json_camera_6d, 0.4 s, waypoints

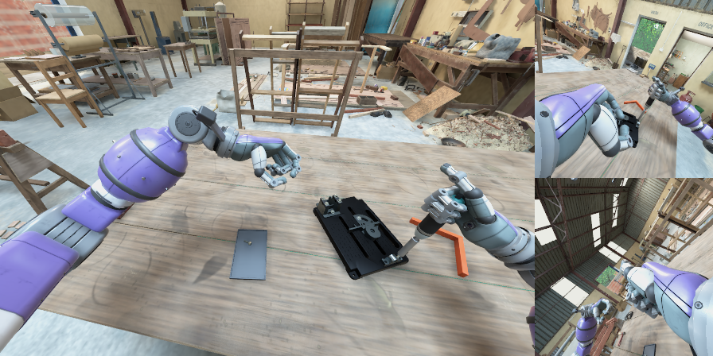R 285 42 323, -99 -11 -10, 2 -76 65, 0, tips 54 100 78, 22 36 61, 5 32 58, -12 29 54. L 48 9 367, 56 83 -6, -74 47 -48, 5, tips 18 -32 106, 18 -62 108, 6 -44 74, -10 -40 66. Base. Head 10 42. Camera 519, 0 -74 -67
{"right": {"position": [0.285, 0.042, 0.323], "rotation": [0.144, -0.641, -0.754, 0.018, -0.760, 0.650], "gripper": 0.000, "thumb": [0.054, 0.100, 0.078], "index": [0.022, 0.036, 0.061], "middle": [0.005, 0.032, 0.058], "ring": [-0.012, 0.029, 0.054]}, "left": {"position": [0.048, 0.009, 0.367], "rotation": [0.367, -0.308, -0.878, -0.743, 0.471, -0.476], "gripper": 0.005, "thumb": [0.018, -0.032, 0.106], "index": [0.018, -0.062, 0.108], "middle": [0.006, -0.044, 0.074], "ring": [-0.010, -0.040, 0.066]}, "base": [0.000, 0.000, 0.000], "head": [0.178, 0.734]}

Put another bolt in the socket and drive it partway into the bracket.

{"right": {"position": [0.285, 0.047, 0.326], "rotation": [0.138, -0.641, -0.755, 0.018, -0.761, 0.649], "gripper": 0.000, "thumb": [0.054, 0.100, 0.078], "index": [0.022, 0.038, 0.060], "middle": [0.005, 0.036, 0.056], "ring": [-0.011, 0.032, 0.051]}, "left": {"position": [0.048, 0.009, 0.367], "rotation": [0.367, -0.308, -0.878, -0.743, 0.471, -0.476], "gripper": 0.006, "thumb": [0.017, -0.032, 0.106], "index": [0.018, -0.061, 0.108], "middle": [0.006, -0.044, 0.073], "ring": [-0.010, -0.041, 0.066]}, "base": [0.000, 0.000, 0.000], "head": [0.177, 0.734]}
